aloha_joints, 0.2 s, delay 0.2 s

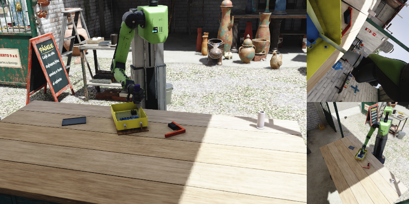R joints -5 19 93 1 -70, 572 -315 955, 81 -58 -2, 58 81 0, 0, tips 37 65 102, 20 34 73, 6 33 72, -9 30 65. Torso joints 793. Base. Camera 2179 -751 1590, -88 30 -37, 34 94 -3
[-0.090, 0.337, 1.622, 0.024, -1.222, 0.00, 0.037, 0.065, 0.102, 0.020, 0.034, 0.073, 0.006, 0.033, 0.072, -0.009, 0.030, 0.065, 0.793, 0.000, 0.000, 0.000]

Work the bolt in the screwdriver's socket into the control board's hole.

[-0.101, 0.341, 1.558, 0.156, -1.206, 0.00, 0.034, 0.072, 0.098, 0.022, 0.045, 0.054, 0.005, 0.045, 0.056, -0.010, 0.044, 0.054, 0.792, 0.000, 0.000, -0.001]
